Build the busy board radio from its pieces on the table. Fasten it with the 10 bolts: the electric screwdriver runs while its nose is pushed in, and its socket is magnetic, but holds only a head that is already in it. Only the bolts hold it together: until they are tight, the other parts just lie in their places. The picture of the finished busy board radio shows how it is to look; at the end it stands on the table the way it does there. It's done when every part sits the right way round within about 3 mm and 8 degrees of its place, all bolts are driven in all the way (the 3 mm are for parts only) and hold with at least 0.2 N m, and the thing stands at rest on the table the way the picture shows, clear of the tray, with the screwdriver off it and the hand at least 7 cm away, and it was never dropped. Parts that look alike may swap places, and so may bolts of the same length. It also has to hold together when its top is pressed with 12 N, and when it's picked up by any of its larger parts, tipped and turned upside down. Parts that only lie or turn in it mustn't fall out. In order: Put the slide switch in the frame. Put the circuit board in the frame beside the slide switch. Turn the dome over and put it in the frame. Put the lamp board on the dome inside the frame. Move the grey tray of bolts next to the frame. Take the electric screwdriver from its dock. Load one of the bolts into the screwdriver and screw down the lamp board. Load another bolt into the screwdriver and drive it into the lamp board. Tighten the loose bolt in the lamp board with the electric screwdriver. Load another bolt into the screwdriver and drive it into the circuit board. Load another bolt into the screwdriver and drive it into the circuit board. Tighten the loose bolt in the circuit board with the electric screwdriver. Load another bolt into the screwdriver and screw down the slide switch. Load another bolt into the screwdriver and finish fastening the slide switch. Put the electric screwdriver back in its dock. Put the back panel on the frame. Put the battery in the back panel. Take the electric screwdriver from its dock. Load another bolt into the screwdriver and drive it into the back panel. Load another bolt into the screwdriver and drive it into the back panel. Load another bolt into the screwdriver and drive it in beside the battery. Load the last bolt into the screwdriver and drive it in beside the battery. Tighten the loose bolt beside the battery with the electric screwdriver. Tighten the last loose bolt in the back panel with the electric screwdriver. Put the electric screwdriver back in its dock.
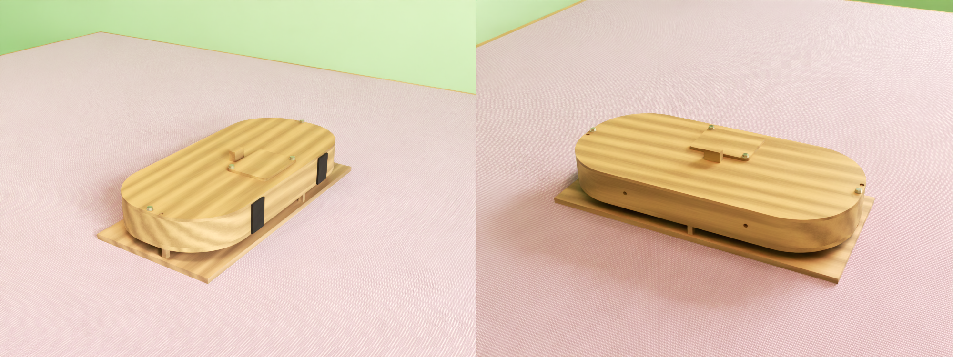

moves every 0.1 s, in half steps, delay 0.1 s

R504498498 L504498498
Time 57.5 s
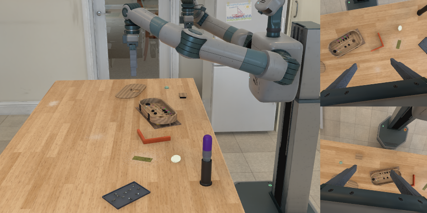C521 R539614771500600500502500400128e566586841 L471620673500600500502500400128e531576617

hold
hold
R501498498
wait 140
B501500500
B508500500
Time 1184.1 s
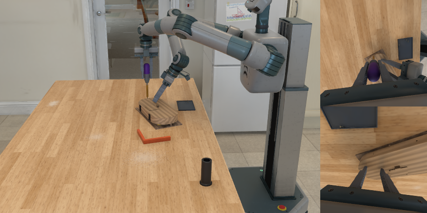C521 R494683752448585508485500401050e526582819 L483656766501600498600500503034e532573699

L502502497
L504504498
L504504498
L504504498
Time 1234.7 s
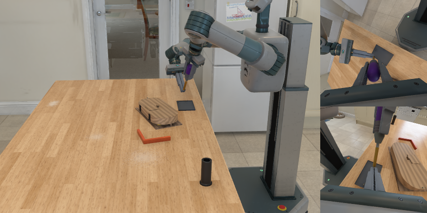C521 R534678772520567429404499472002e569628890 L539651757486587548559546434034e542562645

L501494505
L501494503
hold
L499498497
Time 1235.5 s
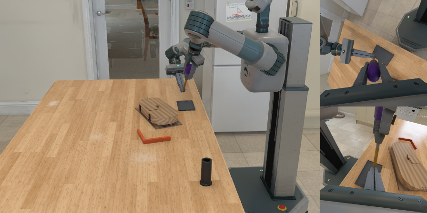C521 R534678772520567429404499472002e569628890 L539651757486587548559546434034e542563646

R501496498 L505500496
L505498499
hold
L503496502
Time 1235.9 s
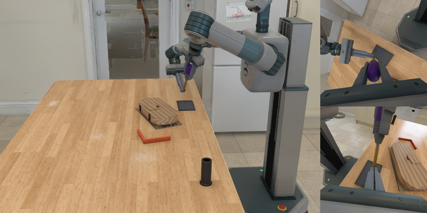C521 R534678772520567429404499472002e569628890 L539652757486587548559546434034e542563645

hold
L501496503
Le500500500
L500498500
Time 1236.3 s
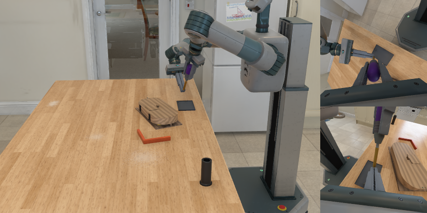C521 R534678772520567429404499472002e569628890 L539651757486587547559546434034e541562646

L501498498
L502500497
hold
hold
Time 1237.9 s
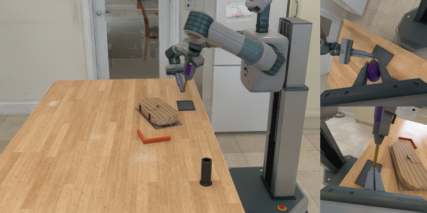C521 R534679772520568429404499472002e569628890 L539652758486587548559546433034e541563647

hold
L503496499
L502492497
R503494495498500499490 L502490497
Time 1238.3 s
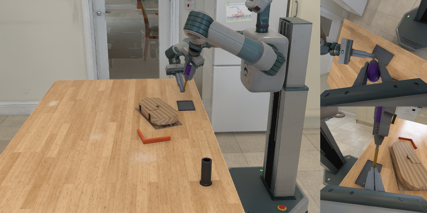C521 R534679772520568429404499472001e569628890 L539653758486587548559546434034e541563647

hold
hold
hold
L503496499
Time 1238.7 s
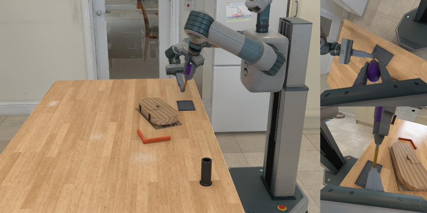C521 R534678772520567429404500472000e569628890 L539652757486587547559546433034e541563646

hold
hold
hold
hold
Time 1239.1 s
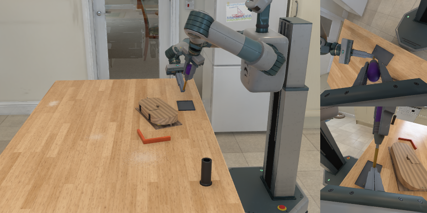C521 R534678772520567429404500472000e569628890 L539652757486587547559546434034e541562646

R503498499500500500504
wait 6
L501498498502500501500
hold
hold
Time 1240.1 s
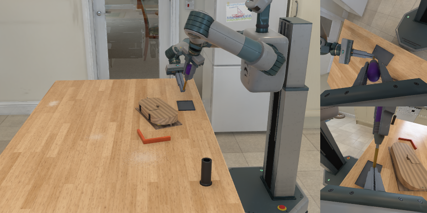C521 R534678772520567429404500472002e569628890 L539652757486587548559546434034e541563646

R502498497
hold
hold
L503496499
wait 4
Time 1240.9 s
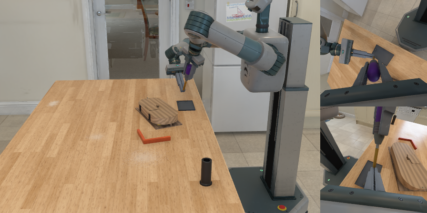C521 R534678772521567429404500472002e569628890 L539652757486587548559546434034e541563646

hold
hold
L502496497
L502494497
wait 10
L503498499
L503500499
hold
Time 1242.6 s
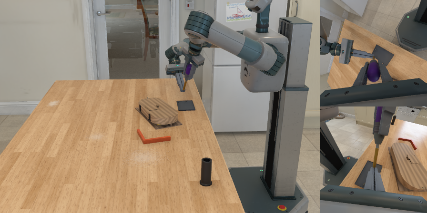C521 R534678772521567428404500472002e569628890 L539651757486587548559546434034e541563646

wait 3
L504496498
hold
hold
L504496498
hold
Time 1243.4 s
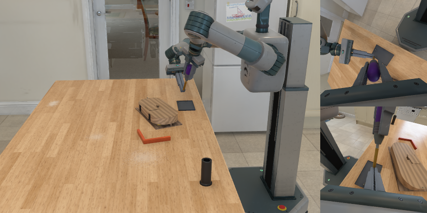C521 R534678772521567429404500472002e569628890 L539652757486587548559546434034e541563646

R501500498500500500514
R501500498500500500512
hold
hold
hold
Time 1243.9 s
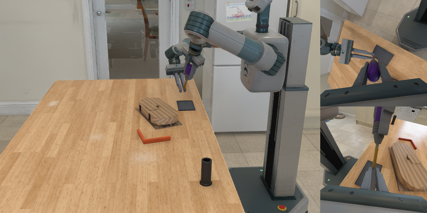C521 R534678772521567429404500472014e569629890 L539652757486587548559546434034e541563646

hold
hold
hold
hold
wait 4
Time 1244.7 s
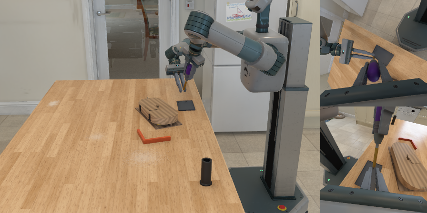C521 R534678772521567429404500472014e569629890 L539652757486587548559546434034e541563646

hold
hold
hold
hold
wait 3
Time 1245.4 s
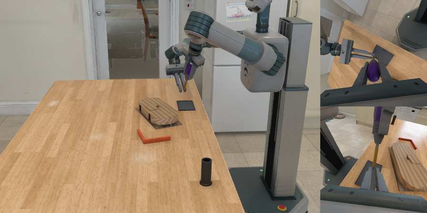C521 R534678772521567429404500472014e569629890 L539652757486587548559546434034e541563646

hold
hold
hold
hold
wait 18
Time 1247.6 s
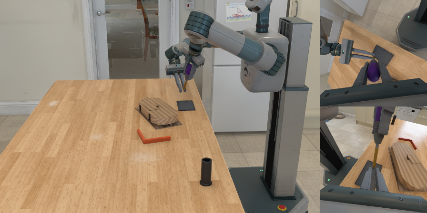C521 R534678772521567429404500472014e569629890 L539652757486587548559546434034e541563646

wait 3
R501496503 L503492495
R499494506501498503516 L503484490e509490492
R494490506500494509500 L502474480499498497500
R490488501498490520514 L500466468498494496500
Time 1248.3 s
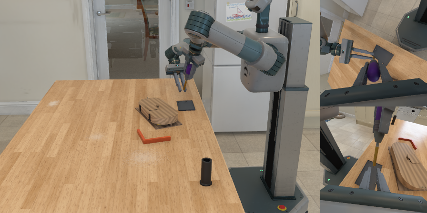C521 R534678773521567429404499472030e569628890 L539650757486587548559546434034e542562645

R485486482496478539500 L491466447495480488500
R478486458494468559503 L480468426492466482500
R474488428495454578500 L465478404488448472500e540490442
R471490405497446590500 L454488386485434466500
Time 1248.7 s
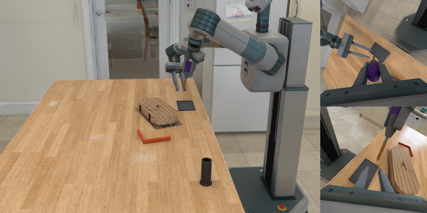C521 R531676769514569429411477460036e568628889 L537646748487589544570540440034e547560639

R471492394501440599500 L447498375482422462500
R469488388503438603505 L444502372480416463500e534490457
R470488386508436603500 L442504368478412467500
R468486387513436602503e410496407 L442504368476410470500e528480479
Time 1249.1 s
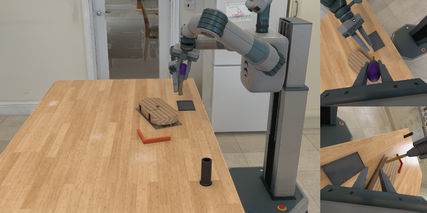C521 R526675752498573432454439436041e556630880 L528646728491595529595517474034e553559629

R469488388520434601500 L442504368474410473500
R469488388525434602503 L442506368473410478500
R471490389531434598500 L447512380476418482500e511486501
R471488389534436598500 L454518395477428487500
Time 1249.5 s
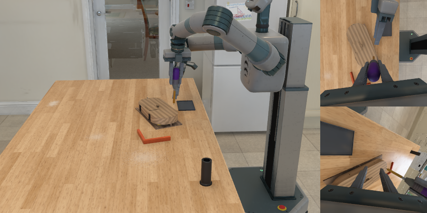C521 R520674734480574436519439423047e541629864 L518647707495599512597502522034e557556626

R471488394535438592500 L468526422482446492500e491508504
R472494399538444584500 L479532449487464495500e481528496
R472506412534454570500 L489534471492480498500
R474520425528466553506 L495530488
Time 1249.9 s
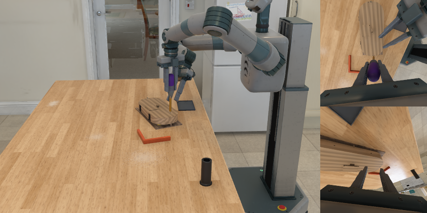C521 R515673717464573442568478430047e529624842 L513652694499600502587500550034e557556625

R478532446518478533500 L500518496
R481538464510488519500
R489536480504494509497
R494530487 L501498503
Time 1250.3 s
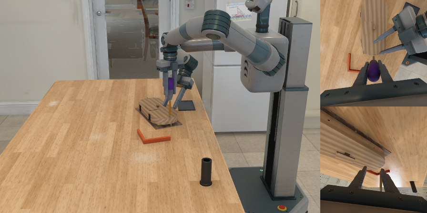C521 R511678707457571444579499438053e524623828 L512655693499600501585500552034e556559625

R498520492
hold
L502496501
R502498501
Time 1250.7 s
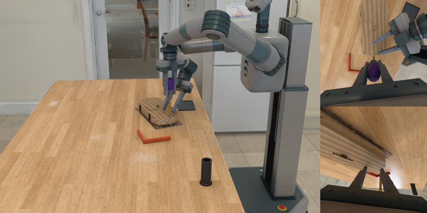C521 R511682706457571444579500439050e524627826 L512655693499600501585500552034e556559625

hold
hold
hold
hold
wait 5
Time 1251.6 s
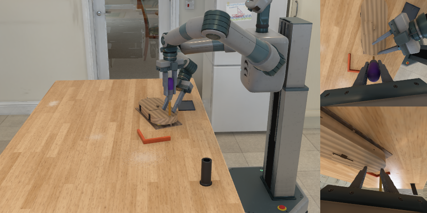C521 R511682706457571444579500439050e524627826 L512655693499600501586500552034e556559625

hold
hold
hold
hold
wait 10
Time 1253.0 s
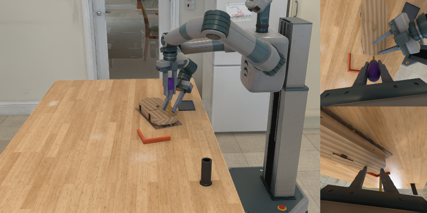C521 R511682706457571444579500439050e524627826 L512655693499600501586500552034e556559625

hold
hold
hold
hold
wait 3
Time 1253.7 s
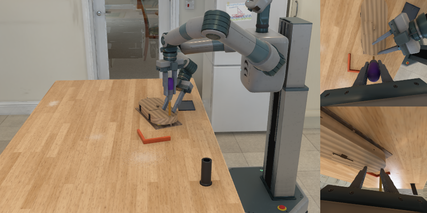C521 R511682706457571444579500439050e524627826 L512655693499600501586500552034e556559625

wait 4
L501496505
L500498509
L498498512
L497498514
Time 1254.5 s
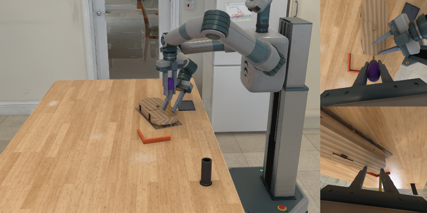C521 R511682706457571444579500439050e524627826 L512655694499600501585500552034e555559625

hold
L501498507
hold
L502500501
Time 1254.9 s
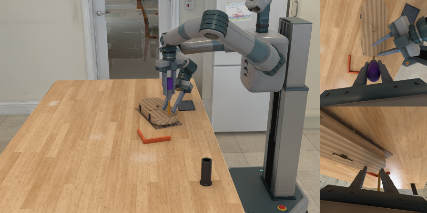C521 R511682706457571444579500439050e524627826 L511656695499600501585500552034e554559626

L500500500
L499500502
L500498500
L503498499
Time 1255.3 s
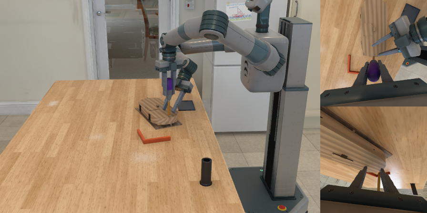C521 R511682706457571444579500439050e524627826 L511656695499600501586500552034e554560626

L505498499
L507496499
hold
L507496504
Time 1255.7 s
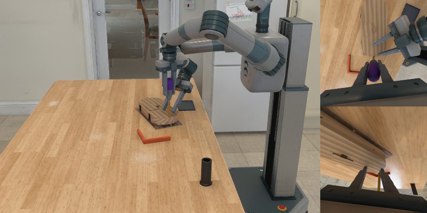C521 R511682706457571444579500439050e524627826 L511656695499600501585500552034e554560626

L504496505
L503496506
L500498504
L498498503
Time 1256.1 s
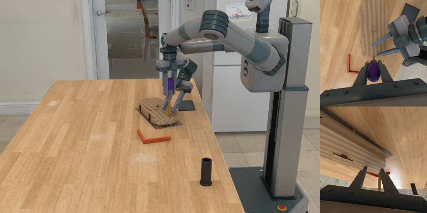C521 R511682706457571444579500439050e524627826 L512656695499600501586500552034e554559626

L497498501
L498498499
L501498498
L504498498
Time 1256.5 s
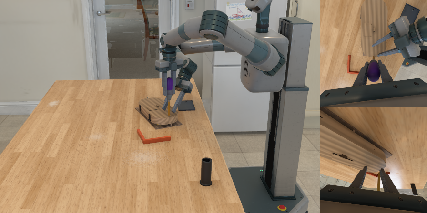C521 R511682706457571444579500439050e524627826 L511656695499600501586500552034e554560627

L505496499
hold
L506498501
hold
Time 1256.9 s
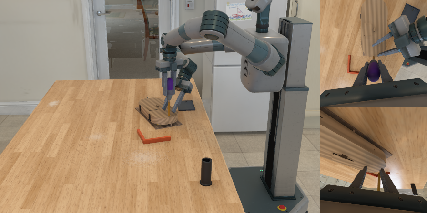C521 R511682706457571444579500439050e524627826 L511656695499600501586500552034e554560626

L502496501500500500500
L502498501
hold
hold
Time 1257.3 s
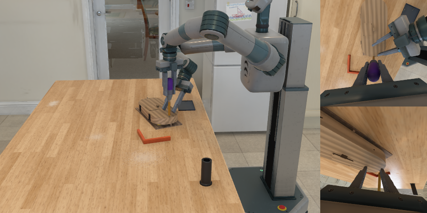C521 R511682706457571444579500439050e524627826 L511656695499600501585500552034e554560626

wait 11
L501498503498500499500
L498500503
hold
L500500500
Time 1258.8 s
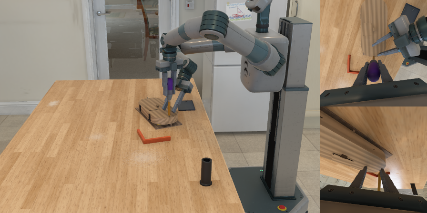C521 R511682706457571444579500439050e524627826 L511656695499600501585500552034e554560626

hold
L503500499
L503500502
hold
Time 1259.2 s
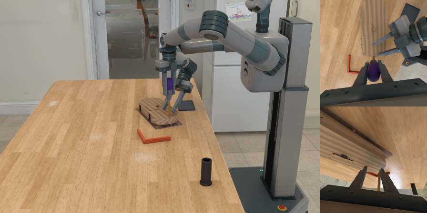C521 R511682706457571444579500439050e524627826 L511656695500600501586500552034e554560626

L504500505
L503500506
L501500505
L498500503
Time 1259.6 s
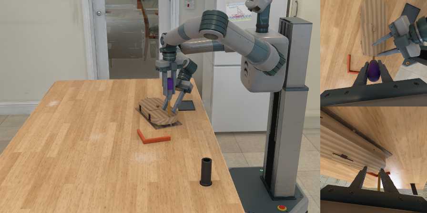C521 R511682706457571444579500439050e524627826 L511656695499600500585500552034e554560627

L497500501
hold
L499500497
L502500497
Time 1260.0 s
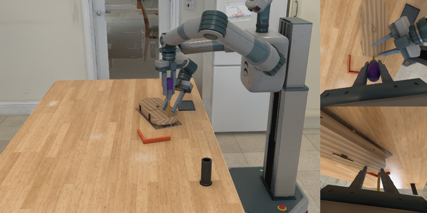C521 R511682706457571444579500439050e524627826 L511656696500600501586500552034e553560627

L505500496
L507498499
L509496500
L509496505
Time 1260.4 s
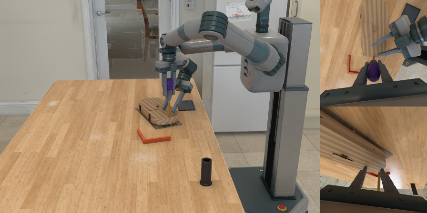C521 R510682706457571444579500439050e524627826 L511657695499600501585500552034e554560626

L506496506
L503496506
L501496507
L499496506
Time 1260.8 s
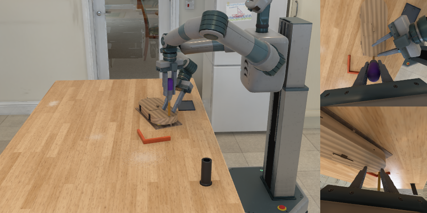C521 R510682706457571444579500439050e524627826 L511657695499600500586501552034e554560627

L499496502
L503496499
hold
L503496499
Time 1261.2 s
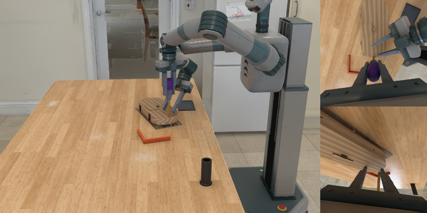C521 R511682706457571444579500439050e524627826 L511657696499600500585500552034e553560627

hold
hold
hold
hold
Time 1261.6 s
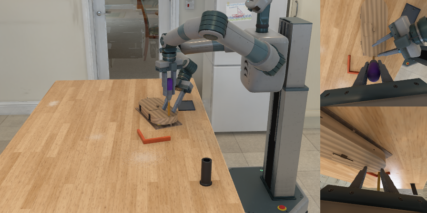C521 R511682706457571444579500439050e524627826 L511657695499600501585500552034e554560627

hold
hold
hold
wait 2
L503500499
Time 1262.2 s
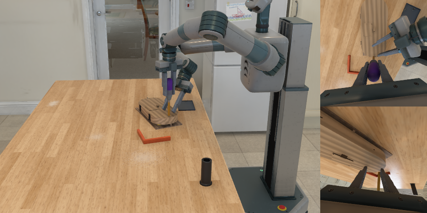C521 R511682706457571444579500439050e524627826 L511657695499600501585500552034e554560627

L503502499
L504504500
L503504502
L503504502
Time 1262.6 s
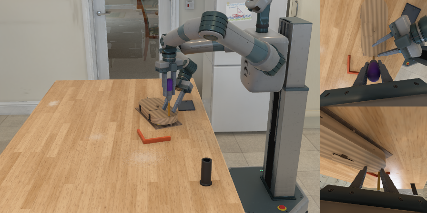C521 R511682706457571444579500439050e524627826 L511657695499600501585500552034e553560626

L503504502
L502496501
hold
hold
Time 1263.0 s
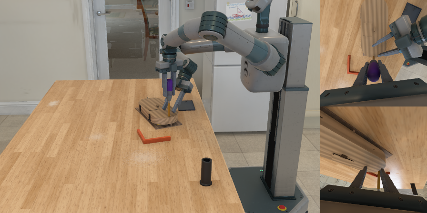C521 R511682706457571444579500439050e524627826 L511658695499600500585501552034e553561627

L503496502
hold
hold
hold
